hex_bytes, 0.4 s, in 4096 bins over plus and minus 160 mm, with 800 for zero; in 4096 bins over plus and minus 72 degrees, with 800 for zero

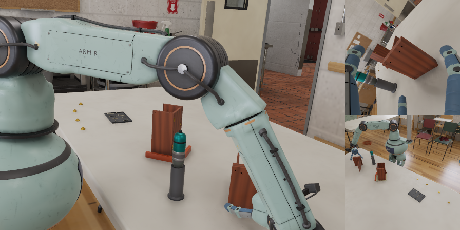R 229 393 706, -4 15 99, 9 98 -15, 142, tips 0 -82 146, 71 41 147, -71 41 147. Base. Camera 494, 2 29 96, 100 -6 0

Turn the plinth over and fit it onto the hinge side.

76A8C87E78C491F882000800800800800800800800800800800800800
